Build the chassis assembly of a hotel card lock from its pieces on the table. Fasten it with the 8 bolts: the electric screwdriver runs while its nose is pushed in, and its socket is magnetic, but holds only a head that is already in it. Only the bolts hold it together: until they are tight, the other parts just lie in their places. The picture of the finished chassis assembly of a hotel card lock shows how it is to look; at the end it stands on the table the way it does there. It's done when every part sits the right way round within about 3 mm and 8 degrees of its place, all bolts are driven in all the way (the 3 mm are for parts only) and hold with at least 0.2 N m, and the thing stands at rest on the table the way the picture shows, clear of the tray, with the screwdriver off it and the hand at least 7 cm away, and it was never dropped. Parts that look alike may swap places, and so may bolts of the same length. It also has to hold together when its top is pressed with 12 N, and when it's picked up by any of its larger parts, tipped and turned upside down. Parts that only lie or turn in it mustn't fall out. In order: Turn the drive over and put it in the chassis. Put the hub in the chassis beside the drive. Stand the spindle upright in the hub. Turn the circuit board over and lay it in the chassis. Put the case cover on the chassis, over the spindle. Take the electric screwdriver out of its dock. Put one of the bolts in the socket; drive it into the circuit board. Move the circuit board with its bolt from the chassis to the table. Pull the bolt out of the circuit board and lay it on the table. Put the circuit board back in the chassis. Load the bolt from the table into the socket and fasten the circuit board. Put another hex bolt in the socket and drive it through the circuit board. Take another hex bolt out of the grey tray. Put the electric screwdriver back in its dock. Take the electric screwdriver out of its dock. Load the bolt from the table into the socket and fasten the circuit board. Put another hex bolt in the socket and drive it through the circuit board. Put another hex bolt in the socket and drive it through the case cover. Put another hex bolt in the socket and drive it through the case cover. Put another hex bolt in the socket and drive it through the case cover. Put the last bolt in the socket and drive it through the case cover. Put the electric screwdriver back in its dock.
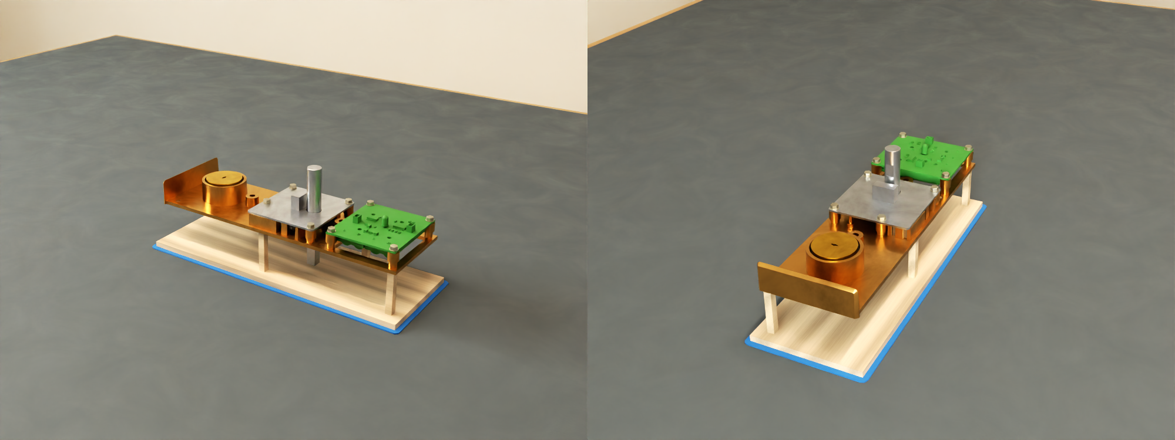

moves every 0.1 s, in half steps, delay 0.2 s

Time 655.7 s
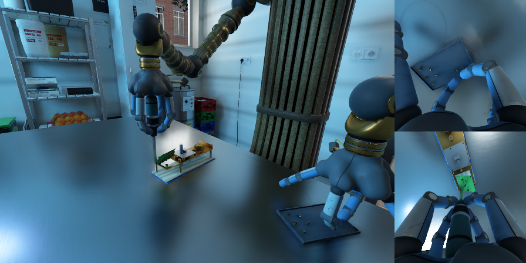C518 R464543390499600499469498405026t500478676i523501675m500524676r477501676e493494491 L581581334501600500587499550007t500514663i646500657m500487663r354500657e670455339

R500502502
hold
R502502502t500517490
hold
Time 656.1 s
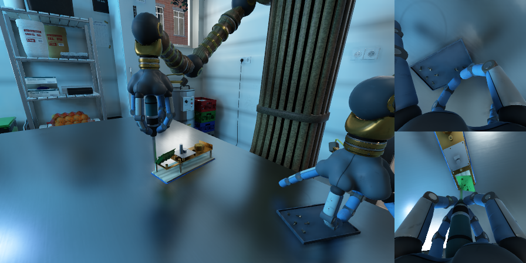C518 R464543390499600499469499405026t500478676i523501675m500524676r477500676e493493490 L581581334501600500587499550007t500514663i646500657m500487663r354500657e670455339

R502500502
hold
hold
R501500504
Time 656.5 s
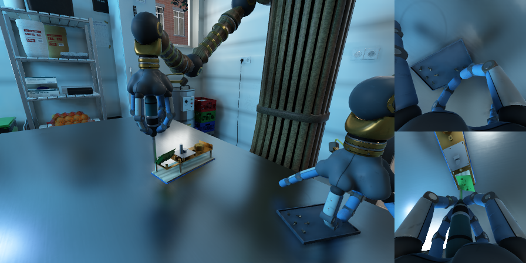C518 R464543389499600500469500405026t500478676i523500675m500524676r477500676e493493489 L581581334501600500587499550007t500514663i646500657m500487663r354500657e670455339

hold
hold
R501498504
hold
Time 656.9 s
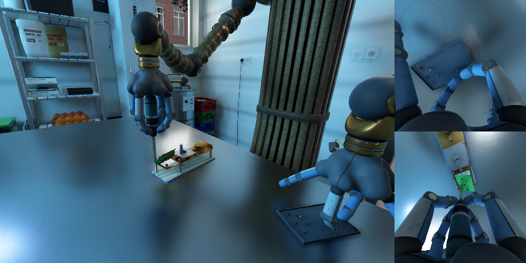C518 R464543389499600500469500405026t500478676i523500675m500524676r477500676e493493489 L581581334501600500587499550007t500514663i646500657m500487663r354500657e670455339

hold
hold
hold
hold
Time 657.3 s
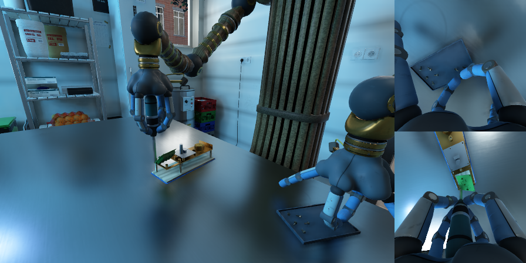C518 R464543389500600500469500405026t500478676i523500675m500524676r477500676e493493489 L581581334501600500587499550007t500514663i646500657m500487663r354500657e670455339

hold
hold
hold
hold
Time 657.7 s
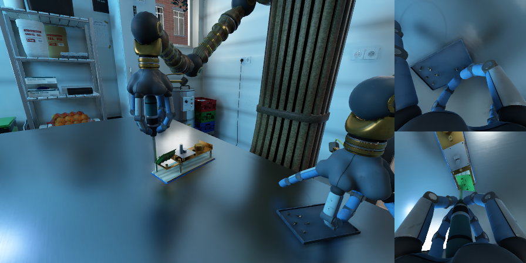C518 R464543389499600500469500405026t500478676i523500675m500524676r477500676e493493489 L581581334501600500587499550007t500514663i646500657m500487663r354500657e670455339

hold
hold
hold
hold
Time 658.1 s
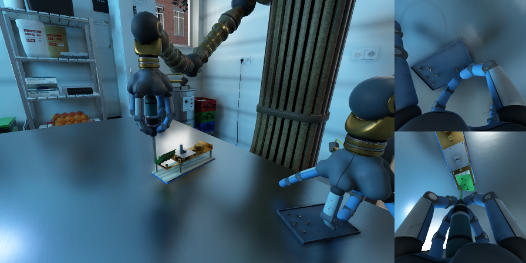C518 R464543389500600500469500405026t500478676i523500675m500524676r477500676e493493489 L581581334501600500587499550007t500514663i646500657m500487663r354500657e670455339

hold
hold
hold
hold
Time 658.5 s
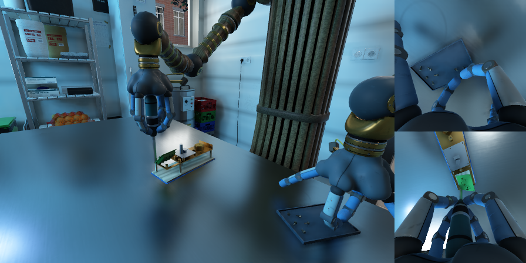C518 R464543389500600500469500405026t500478676i523500675m500524676r477500676e493493489 L581581334501600500587499550007t500514663i646500657m500487663r354500657e670455339

hold
hold
hold
hold
hold
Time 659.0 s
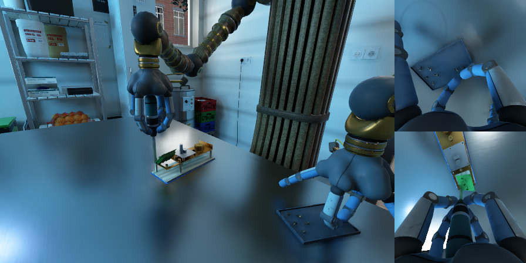C518 R464543389500600500469500405026t500478676i523500675m500524676r477500676e493493489 L581581334501600500587499550007t500514663i646500657m500487663r354500657e670455339

hold
hold
hold
hold
hold
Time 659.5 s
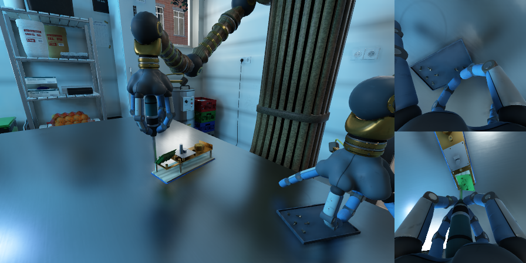C518 R464543389500600500469500405026t500478676i523500675m500524676r477500676e493493489 L581581334501600500587499550007t500514663i646500657m500487663r354500657e670455339

hold
hold
hold
hold
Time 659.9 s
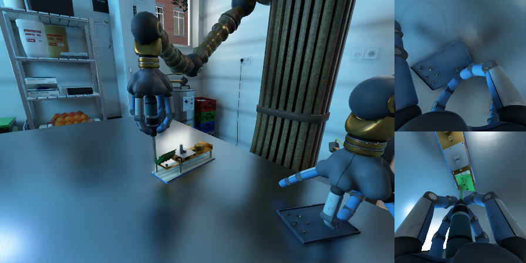C518 R464543389500600500469500405026t500478676i523500675m500524676r477500676e493493489 L581581334501600500587499550007t500514663i646500657m500487663r354500657e670455339

hold
Rr534502476
hold
hold
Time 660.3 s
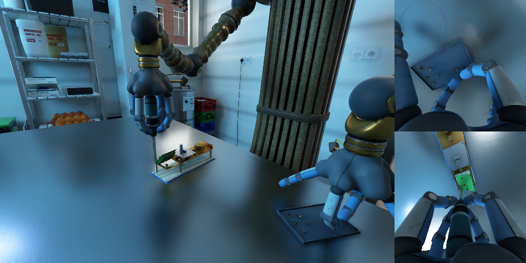C518 R464543389500600500469500405026t500478676i523500675m500524676r477500676e493493489 L581581334501600500587499550007t500514663i646500657m500487663r354500657e670455339

hold
hold
hold
hold
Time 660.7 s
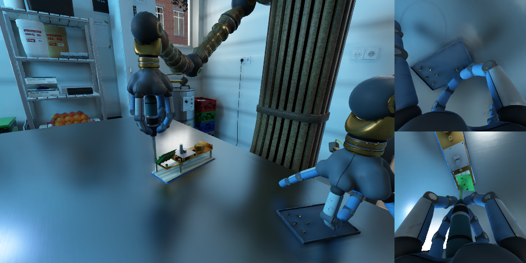C518 R464543389500600500469500405026t500478676i523500675m500524676r477500676e493493489 L581581334501600500587499550007t500514663i646500657m500487663r354500657e670455339

hold
hold
hold
hold
Ri468501478
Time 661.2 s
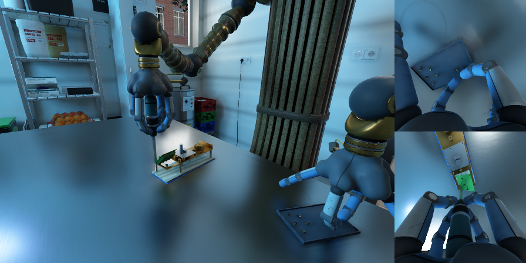C518 R464543389500600500469500405026t500478676i523500675m500524676r477500676e493493489 L581581334501600500587499550007t500514663i646500657m500487663r354500657e670455339

hold
hold
hold
hold
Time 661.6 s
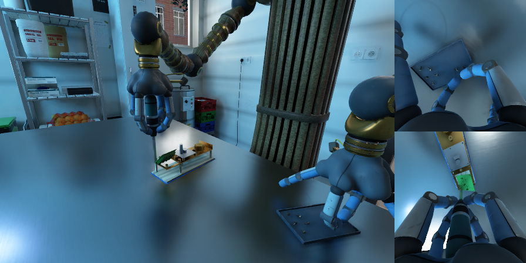C518 R464543389500600500469500405026t500478676i523501675m500524676r477500676e493493489 L581581334501600500587499550007t500514663i646500657m500487663r354500657e670455339

hold
hold
hold
hold
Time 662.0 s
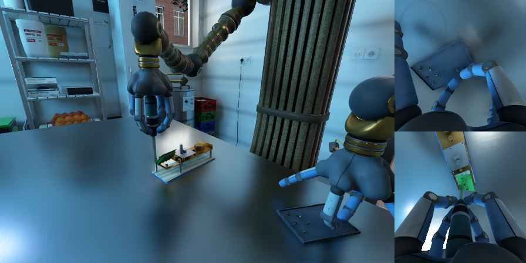C518 R464543389500600500469500405026t500478676i523501675m500524676r477500676e493493489 L581581334501600500587499550007t500514663i646500657m500487663r354500657e670455339

hold
hold
hold
hold
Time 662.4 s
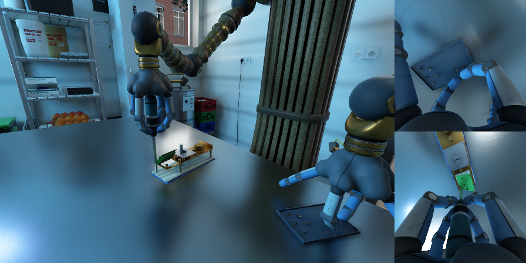C518 R464543389500600500469500405026t500478676i523501675m500524676r477500676e493493489 L581581334501600500587499550007t500514663i646500657m500487663r354500657e670455339

hold
hold
hold
hold
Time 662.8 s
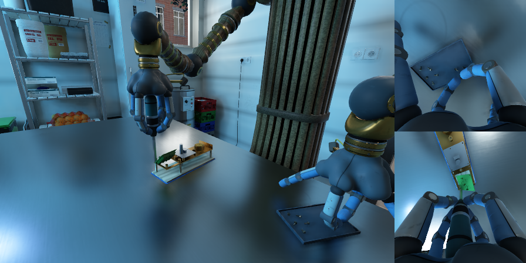C518 R464543389500600500469500405026t500478676i523501675m500524676r477500676e493493489 L581581334501600500587499550007t500514663i646500657m500487663r354500657e670455339

hold
hold
hold
Rm499462471
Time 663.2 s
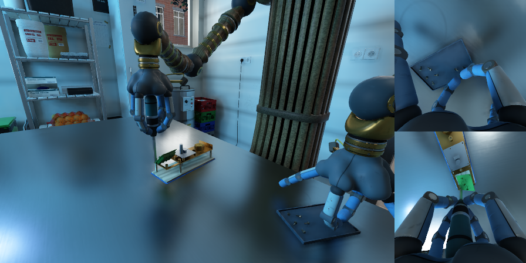C518 R464543389500600500469500405026t500478676i523501675m500524676r477500676e493493489 L581581334501600500587499550007t500514663i646500657m500487663r354500657e670455339

hold
hold
hold
hold
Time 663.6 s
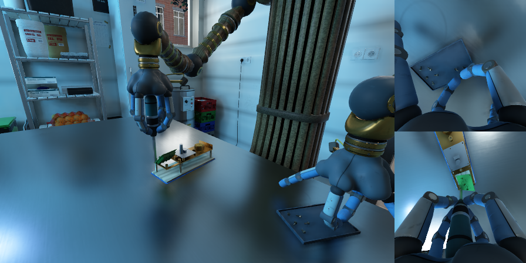C518 R464543389500600500469500405026t500478676i523501675m500524676r477500676e493493489 L581581334501600500587499550007t500514663i646500657m500487663r354500657e670455339

hold
hold
hold
hold
Rt500518489
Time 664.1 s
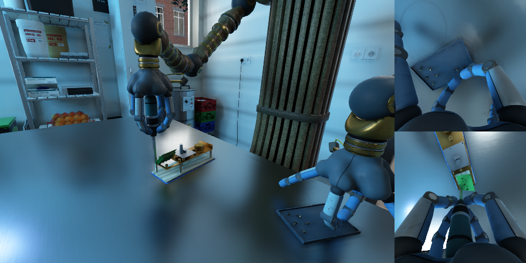C518 R464543389500600500469500405026t500478676i523501675m500524676r477500676e493493489 L581581334501600500587499550007t500514663i646500657m500487663r354500657e670455339

hold
hold
hold
hold
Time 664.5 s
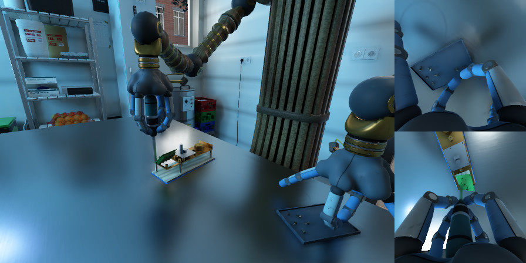C518 R464543389500600500469500405026t500478676i523501675m500524676r477500676e493493489 L581581334501600500587499550007t500514663i646500657m500487663r354500657e670455339

hold
hold
hold
R500498502
R500496502
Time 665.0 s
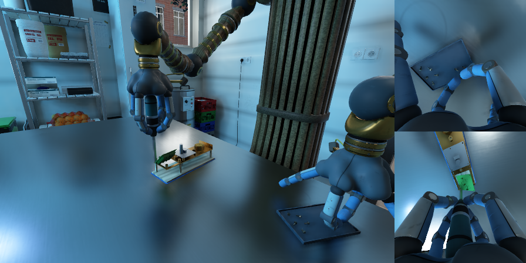C518 R464543389500600500469500405026t500478676i523501675m500524676r477500676e493493489 L581581334501600500587499550007t500514663i646500657m500487663r354500657e670455339

hold
hold
R501494504
hold
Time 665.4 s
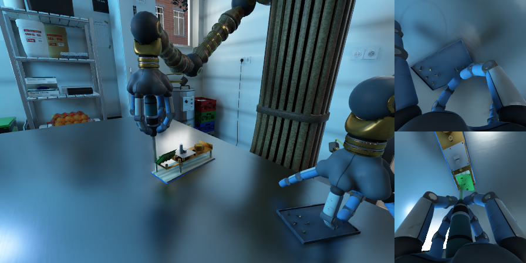C518 R464543389500600501469501405026t500478676i523501675m500524676r477500676e493492489 L581581334501600500587499550007t500514663i646500657m500487663r354500657e670455339

R500494502
R500494502
Rr534503476
hold
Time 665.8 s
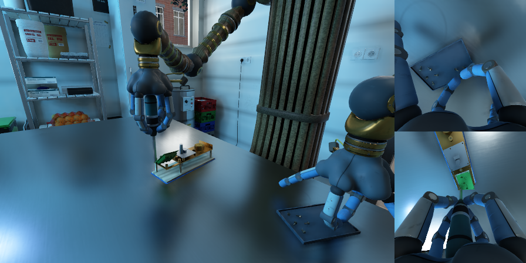C518 R464542389500600501469501405026t500478676i523500675m500524676r477500676e492492489 L581581334501600500587499550007t500514663i646500657m500487663r354500657e670455339

R500494502
hold
hold
hold
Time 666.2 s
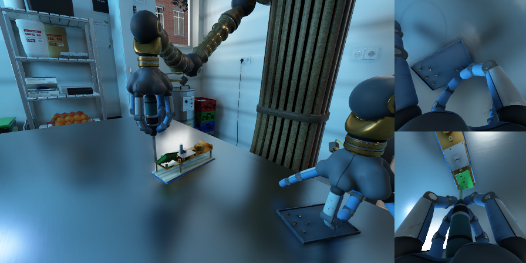C518 R464542389500600501469501405026t500478676i523500675m500524676r477500676e492492488 L581581334501600500587499550007t500514663i646500657m500487663r354500657e670455339

hold
hold
hold
hold
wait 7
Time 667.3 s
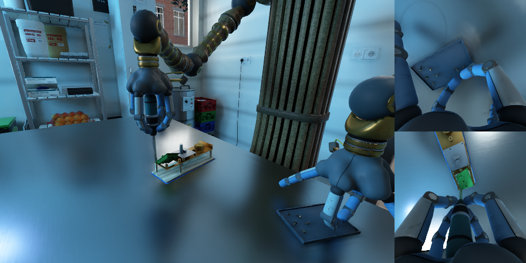C518 R464542389500600501469501405026t500478676i523500675m500524676r477500676e492492488 L581581334501600500587499550007t500514663i646500657m500487663r354500657e670455339

Rm500462471
hold
hold
Rm499462471
hold
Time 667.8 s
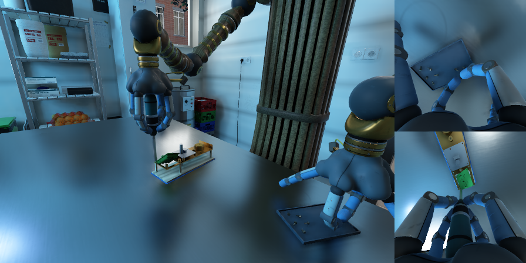C518 R464542389500600501469501405026t500478676i523500675m501524676r477500676e492492488 L581581334501600500587499550007t500514663i646500657m500487663r354500657e670455339

hold
hold
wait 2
Rr534502476
hold
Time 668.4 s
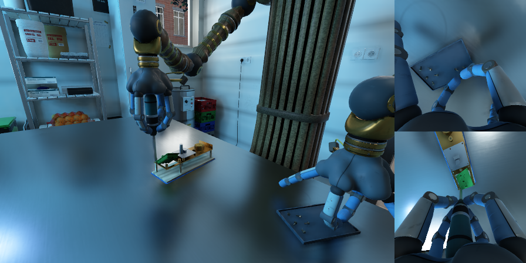C518 R464542389500600501469501405026t500478676i523500675m501524676r477500676e492492488 L581581334501600500587499550007t500514663i646500657m500487663r354500657e670455339

hold
hold
hold
hold
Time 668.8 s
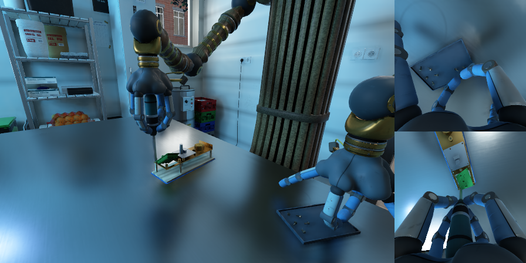C518 R464542389500600501469501405026t500478676i523500675m501524676r477500676e492492488 L581581334501600500587499550007t500514663i646500657m500487663r354500657e670455339

hold
hold
hold
hold
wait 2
